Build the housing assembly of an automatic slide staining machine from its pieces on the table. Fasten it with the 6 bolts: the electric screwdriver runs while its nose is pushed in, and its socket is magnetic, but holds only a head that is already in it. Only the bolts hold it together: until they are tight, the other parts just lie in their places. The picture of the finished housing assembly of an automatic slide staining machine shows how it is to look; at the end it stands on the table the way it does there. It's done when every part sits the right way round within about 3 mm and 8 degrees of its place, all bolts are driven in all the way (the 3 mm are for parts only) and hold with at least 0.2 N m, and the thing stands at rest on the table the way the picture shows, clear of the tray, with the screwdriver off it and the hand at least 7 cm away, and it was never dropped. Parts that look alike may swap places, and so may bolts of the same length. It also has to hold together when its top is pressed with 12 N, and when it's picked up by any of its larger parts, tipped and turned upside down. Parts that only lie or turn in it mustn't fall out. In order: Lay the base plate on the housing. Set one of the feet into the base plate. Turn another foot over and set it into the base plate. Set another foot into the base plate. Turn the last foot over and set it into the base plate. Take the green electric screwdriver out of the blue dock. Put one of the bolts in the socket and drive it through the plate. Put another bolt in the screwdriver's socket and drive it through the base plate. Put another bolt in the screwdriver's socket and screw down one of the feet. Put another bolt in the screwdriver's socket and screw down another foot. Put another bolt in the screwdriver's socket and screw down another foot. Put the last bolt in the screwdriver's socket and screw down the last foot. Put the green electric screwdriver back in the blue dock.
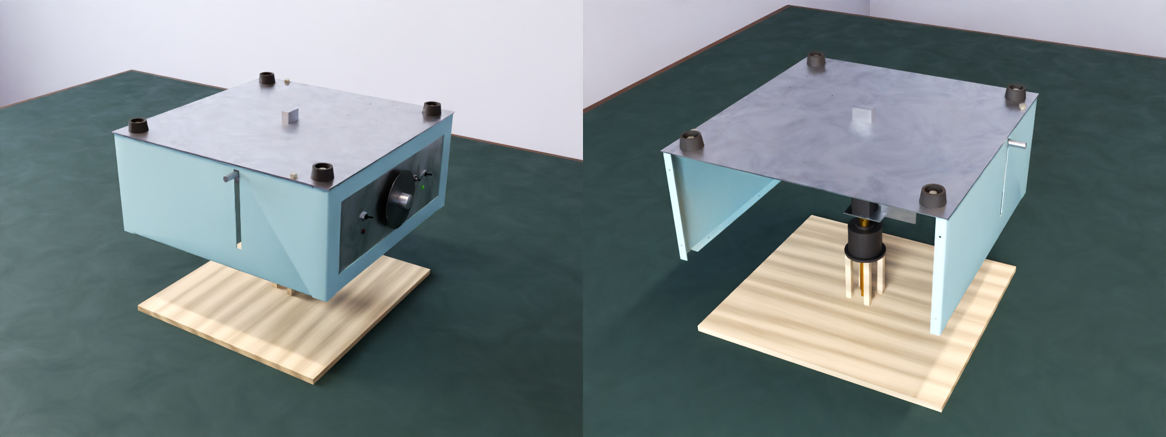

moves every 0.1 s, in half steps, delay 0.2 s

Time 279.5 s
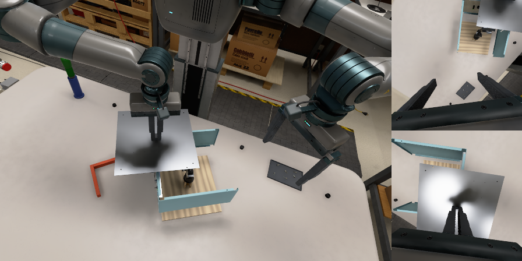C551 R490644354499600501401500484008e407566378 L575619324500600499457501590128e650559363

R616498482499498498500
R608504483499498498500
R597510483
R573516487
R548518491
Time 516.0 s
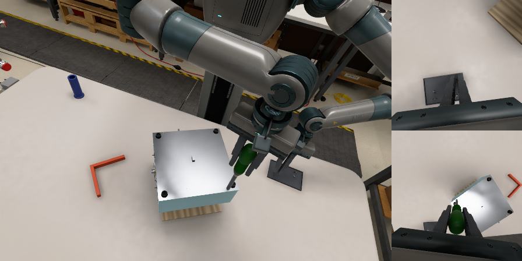C551 R545619318501600500418500557035e479553374 L611692357489597476408499539010e694589381

hold
R497498503
R496498502
R496500500
R498502501
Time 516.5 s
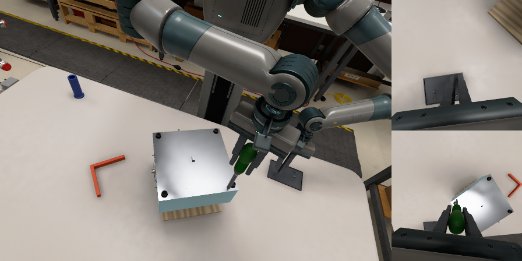C551 R545619318501600500418500557035e479553374 L611692357489597476408499539010e694589382

R498506501
R499510503
R498508501500500500500
R499496503
hold
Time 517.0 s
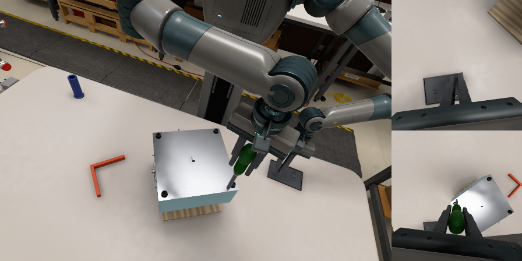C551 R545619318501600500418500557035e480553374 L611692357489597476408499539010e694589381

hold
hold
hold
hold
hold
